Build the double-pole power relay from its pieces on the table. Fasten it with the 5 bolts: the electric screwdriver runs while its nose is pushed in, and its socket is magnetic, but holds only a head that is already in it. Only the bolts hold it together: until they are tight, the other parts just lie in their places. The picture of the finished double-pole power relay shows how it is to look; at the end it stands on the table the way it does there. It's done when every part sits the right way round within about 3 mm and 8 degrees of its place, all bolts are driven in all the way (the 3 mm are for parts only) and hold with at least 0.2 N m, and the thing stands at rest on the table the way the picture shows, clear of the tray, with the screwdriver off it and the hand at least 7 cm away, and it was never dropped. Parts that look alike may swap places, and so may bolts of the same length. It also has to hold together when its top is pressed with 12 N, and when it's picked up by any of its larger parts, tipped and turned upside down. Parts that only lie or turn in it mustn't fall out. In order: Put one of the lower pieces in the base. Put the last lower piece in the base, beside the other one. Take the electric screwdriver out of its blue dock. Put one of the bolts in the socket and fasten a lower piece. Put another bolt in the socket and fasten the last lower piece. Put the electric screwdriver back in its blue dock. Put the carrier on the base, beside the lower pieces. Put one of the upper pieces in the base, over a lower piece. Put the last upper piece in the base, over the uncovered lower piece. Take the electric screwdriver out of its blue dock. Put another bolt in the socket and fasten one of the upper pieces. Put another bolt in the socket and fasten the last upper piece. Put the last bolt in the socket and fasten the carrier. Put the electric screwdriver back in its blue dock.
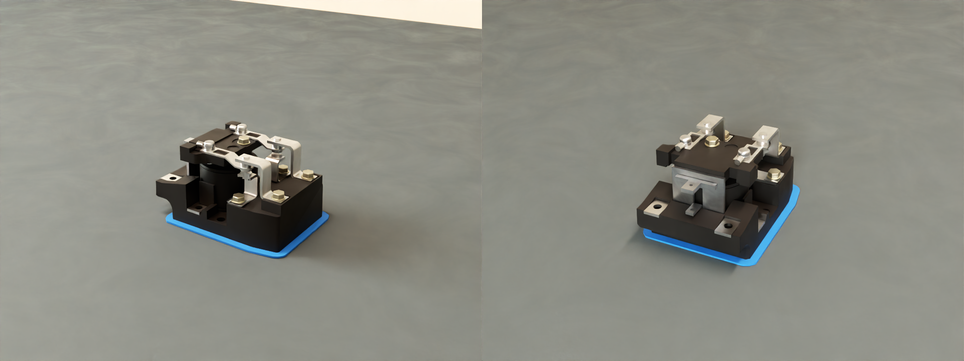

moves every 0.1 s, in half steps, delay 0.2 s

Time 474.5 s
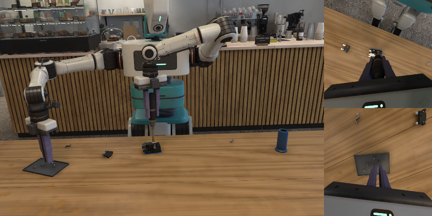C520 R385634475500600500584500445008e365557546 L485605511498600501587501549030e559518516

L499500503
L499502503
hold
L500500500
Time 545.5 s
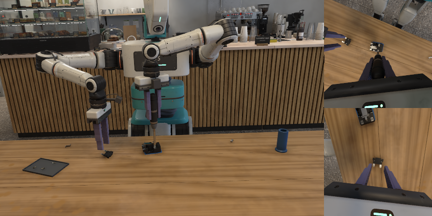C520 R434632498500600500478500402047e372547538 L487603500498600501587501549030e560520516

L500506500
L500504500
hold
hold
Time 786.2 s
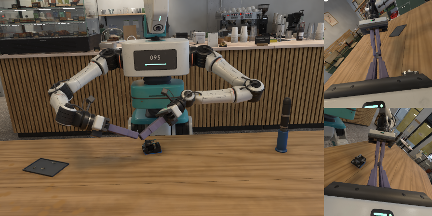C520 R472612481587543523542458419007e383582533 L475614480428538442457541580007e597586532

R500500500500500500504
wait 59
L500500500500500500515
L500500500500500500510
hold
hold
hold
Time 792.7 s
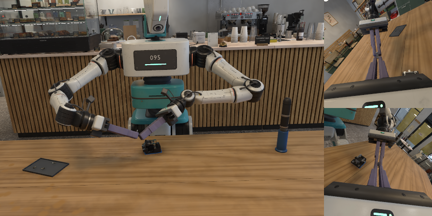C520 R472612481587543523542458420007e383582533 L475614480428538442457541580007e597586532

hold
R498500501502500499500 L506500504
R494498500503502501500 L516500509
R494496500508504506500 L528496513504498501539
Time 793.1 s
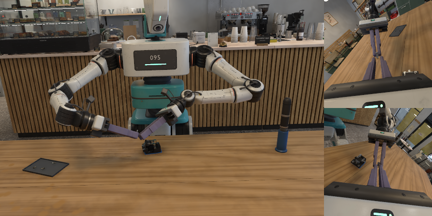C520 R472612481587543523542458419007e383582533 L475614480428538442457541580017e597586532

R499496503517508511500 L539488514512494504500
R506498506522512515500 L546478509523488511500
R509498507528514520500 L549468506535482515500
R508498510533518522500 L551460505543478519500
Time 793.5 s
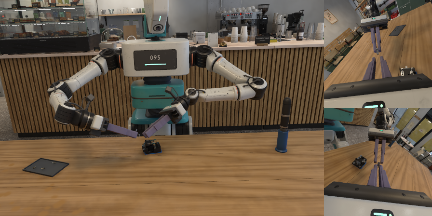C520 R471611481586545523541466415007e382581533 L481613483428539442455537581017e603583536

R508500512534520524500 L553456505548474521500
R510498509534522524500 L553454507550472523500
R510496509534524524500 L555454506550470521500
R510496511533524527500 L555454506548468521500
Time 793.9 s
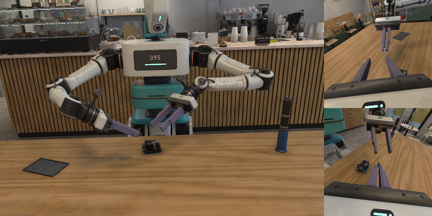C520 R473611483581554524532494405007e382576532 L492605484432547444438503579056e611574541

R510498511533526527500e500468489 L558454507547466519500
R512498511532528525500 L560456507547466519500
R509498507530528524500 L558456503547466519500
R509498507528530524500 L558456501545462518500
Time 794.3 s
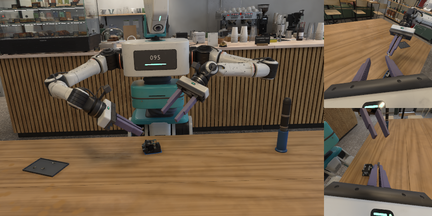C520 R476610485574563524512524404007e382570530 L505594486437557447424466555056e618564547

R509498507526532525500 L558456503541458515500
R508498510523534524500 L558458503539456516500
R510500509523536524500 L559460505538454516500
R509500507523536524500 L561464504537454515500
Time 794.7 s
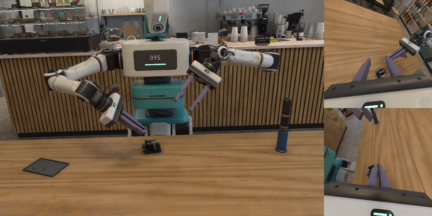C520 R478610487567571522483544412007e382565528 L518585487443565450420442515056e622557554

R510500509523534522500 L559468505537454515500
R510502509523536522500 L559470505537452515500
R508502510523538522500 L559472505534452513500
R508502510521536522500 L561474504534452513500
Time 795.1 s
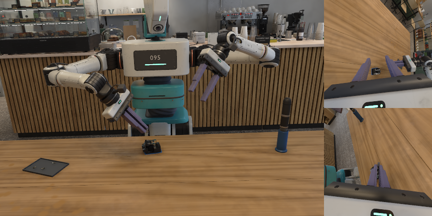C520 R480610489559579518453552429007e383559526 L531576488452573452431434469056e624553558

R510504509521536522500 L563476503534450513500
R510506509521538524500e523466486 L563482503533450514500
R510506509521538522500 L559484505532450512500
R510506509518538521500 L557486505532450512500
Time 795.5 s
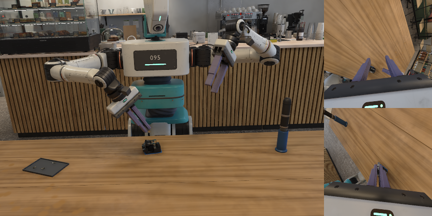C520 R482611491550585517427551455007e387553524 L545570489461581456458442430056e624551560

R508508510517538524500 L557488505532448512500
R506506511517540524500 L559490505529448511500
R508506512516540522500 L560494507529448511500
R508506512516540522500 L560498507531446510500
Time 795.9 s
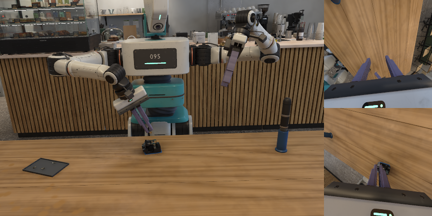C520 R484613493539591516410541487007e392547520 L558567491468587463496460409056e624548561

R508508510517540524500 L560502507531446508500
R508508510516540522500 L557506505528448507500
R508508510514540523500 L557508505528446507500
R508508510512540523500e540476492 L558510507528446507500
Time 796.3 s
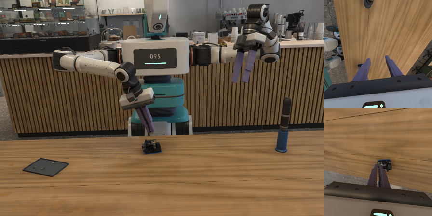C520 R485614495528594518405524520007e400542517 L571566492474592472537483409056e624548561

R508510512508540523500 L560512508527446505500e500500500
R510508509506542523500 L560512508524444502500
R508508510504542524500 L560512508521442499500
R508510510502542523500 L560516507520442497500
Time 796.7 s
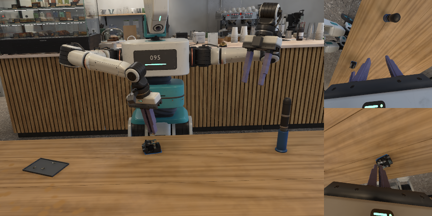C520 R487617498517597520414505551007e408537515 L584568494478596483572504430056e624548561

R507510508499542522500 L560516507520442495500
R508512510499542522500 L560516507517442494500e501486510
R510512509497542520500 L560514507515440495500e502476516
R508516510497542520500 L560512507513440493500e501478515
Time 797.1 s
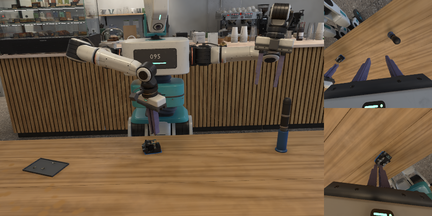C520 R488619500506598518436490576007e417532514 L598571495485598490595511470056e625548562

R505518509497540520500 L557512505512442492500e498482507
R507520508498536518500 L557518505512442492500
R505524509498528513500 L554526504512444492500
R504524505499518509500 L543542502508458493500
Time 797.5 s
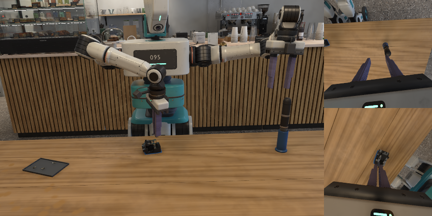C520 R490622502495599515465484592007e426530514 L611574496493600495598508517056e625543565

R501522502 L524558502504478494500
R500514500500502500500 L510570503501490497500
R500506500 L503572501
L500568500
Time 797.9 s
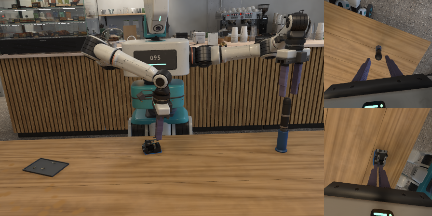C520 R491627503490598515481483597007e432532514 L620584497498600501588501547056e625545565

L497562499
L498558501
L501556502
L500548500
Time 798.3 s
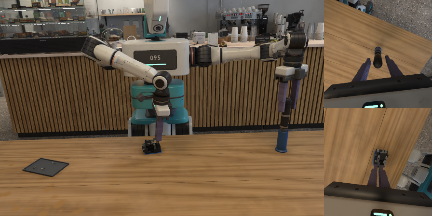C520 R491628503490598515481483597007e432532513 L620599497498600501587501549056e627549569

L500538500
L501524502
hold
hold
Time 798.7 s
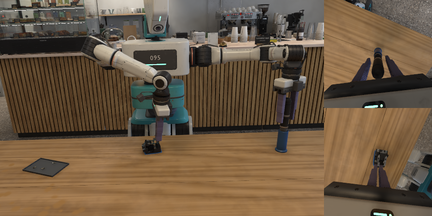C520 R491628503490598515481483597007e432532513 L621610497498600501587501549056e627551571

hold
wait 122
R500502500
R500512500
R501520502
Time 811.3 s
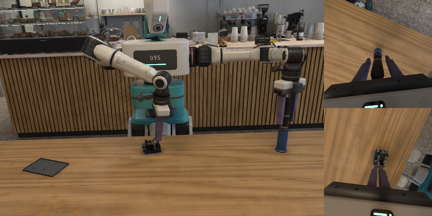C520 R491628503490598515481483597007e432532513 L621611497498600500587501549056e627551571

R503520501
R502516499
R499512498
R500506500
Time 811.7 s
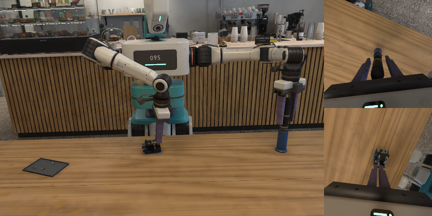C520 R491631503490598516481483597007e432534513 L621611497498600500587501549056e627551571

R500502500
R500504500
hold
hold
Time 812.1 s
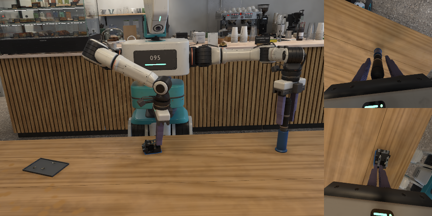C520 R491633503490598515481483597007e433535513 L621611497498600500587501549056e627551571

hold
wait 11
R502502499
R503502497
R505502496
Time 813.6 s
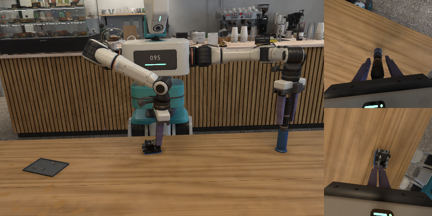C520 R491633503490598515481483597007e433535513 L621611497498600500587501549056e627551571

R505502496497500499500
R506502498490500497500
R504502501483500495500
R503502501479500495500 L500502500
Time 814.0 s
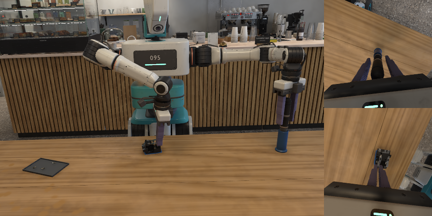C520 R491633503490598515481483597007e433535513 L621611497498600500587501549056e627551571

R503502503479500495500
R503502503486500496500
R503502501495500498500
hold
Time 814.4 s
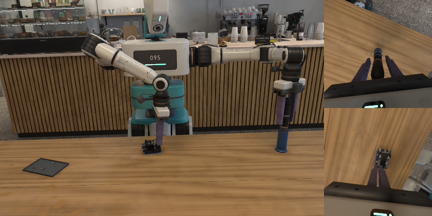C520 R491633503493600500481498598007e432529514 L620611497498600500587501549056e627551571

R504502501
hold
hold
hold
hold
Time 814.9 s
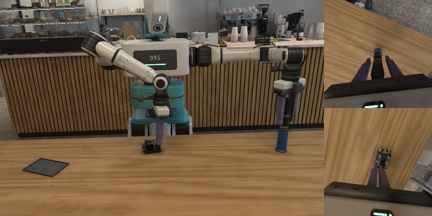C520 R491633503493600498481501598007e432528515 L620611497498600500587501549056e627551572

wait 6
R503502501
R500502500499500498515
R500502500499500498504
hold
R500500500
R500500500500502500494
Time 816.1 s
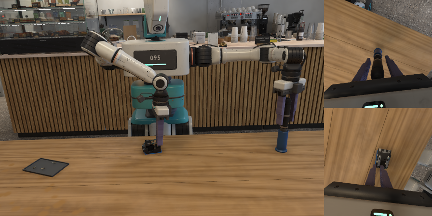C520 R491633503494600497480501598022e432528515 L621611497498600500587501549056e627551572

hold
R500500500
R500500500500498500495
hold
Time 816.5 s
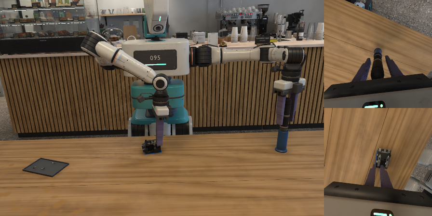C520 R491633503494600498481501598016e432528515 L621611497498600500587501549056e627551572

R500492500
R500482500500500500505
R501474502
R503472501
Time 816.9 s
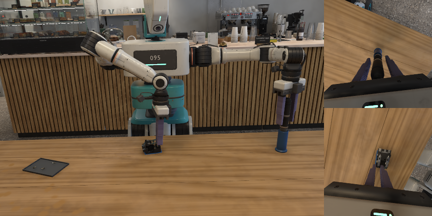C520 R491632503494600497480501598011e432528515 L621611497498600500587501549056e627551572

R502480499
hold
hold
hold
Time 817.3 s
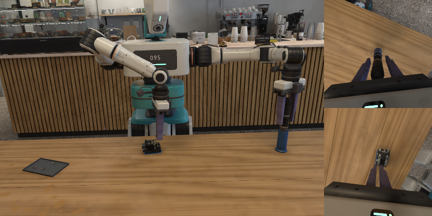C520 R492627503494600497480501598011e431525516 L621611497498600500587501549056e627551572

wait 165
R500494500
R500484500
R489476498502498499503
R466474495502492499500
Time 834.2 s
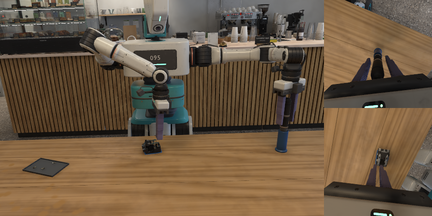C520 R492626503494600497481501598011e431525516 L621611497498600500587501549056e627551572

R441482489502486499500
R420498484502480499500
R407508482502476499495
R405510483502474499500
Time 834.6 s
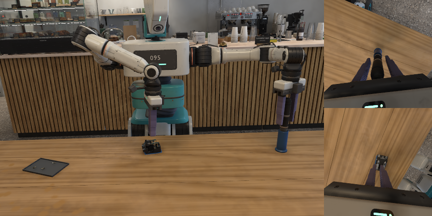C520 R482622501495600498473500596014e422522518 L621611497498600500587501549056e627551572

R406510480502474499500e421506524
R405510476501476502505
R405510476501476502500
R404512481502474499500
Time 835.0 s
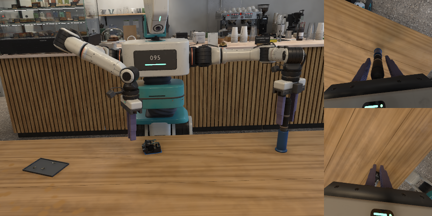C520 R461624497496600499454500589009e403524522 L621611497498600500587501549056e627551572

R405512483502474499500
R407512482500474500500e429534540
R406510480500476500500
R408510479502476499500
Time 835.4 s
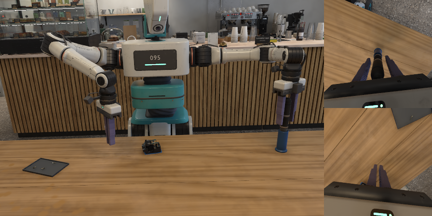C520 R440627493497600499438499578009e386528530 L621611497498600500587501549056e627551572

R408508479500474500500e451532541
R404508481500474500500e450540543
R402508481500474500500
R404506481500474500500
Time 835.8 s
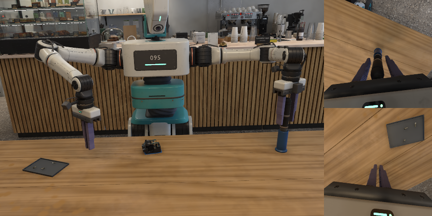C520 R419629488498600499424499564009e372535539 L621611497498600500587501549056e627551572

R404506481501474502500
R404508481500474500500
R404510481500476500500
R406512480500476500500
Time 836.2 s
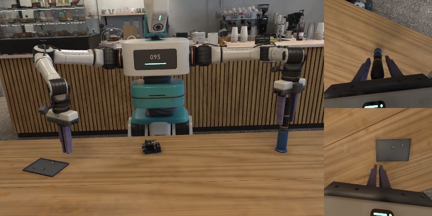C520 R397630484499600499412499548009e365541548 L621611497498600500587501549056e627551572

R413510482500476500500
R425508486500480500500
R442508491500484500500
R459506493500488500500
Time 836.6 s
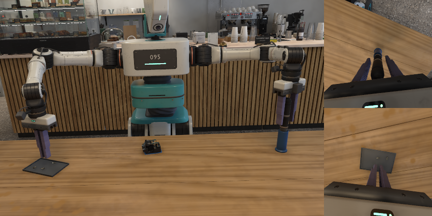C520 R377633480500600500405500531009e362545552 L621611497498600500587501549056e627551572

R476502493
R492500496499498503500
hold
R500500500
